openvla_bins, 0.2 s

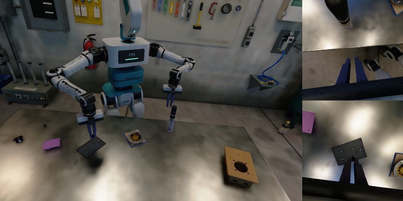R -342 206 991, -9 82 56, 89 -19 42, 10. L 137 36 1276, -9 83 55, -100 -5 -8, 15. Base. Camera 855, 9 -83 -56

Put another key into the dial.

161 127 140 129 128 128 0 128 128 128 128 128 128 30 128 128 128
